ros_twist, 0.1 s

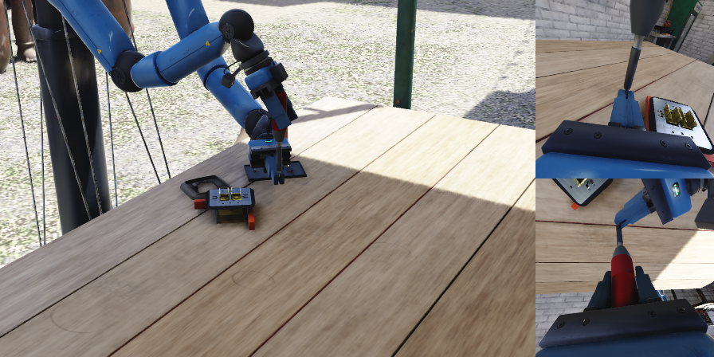R 714 -155 220, 48 11 -87, -25 97 -1, 38. L 688 -153 79, 68 -70 -23, -72 -70 1, 3. Base. Camera 1513 -1474 740, -50 77 -39, 84 53 -2

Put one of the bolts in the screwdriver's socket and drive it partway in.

right_twist: {linear: {x: 0.004, y: -0.012, z: 0.003}, angular: {x: 0.00, y: -0.01, z: -0.62}}
right_gripper: {position: 0.028}
left_twist: {linear: {x: 0.000, y: 0.000, z: 0.000}, angular: {x: 0.00, y: 0.00, z: 0.00}}
left_gripper: {position: 0.000}
cmd_vel: {linear: {x: 0.000, y: 0.000}, angular: {z: 0.00}}
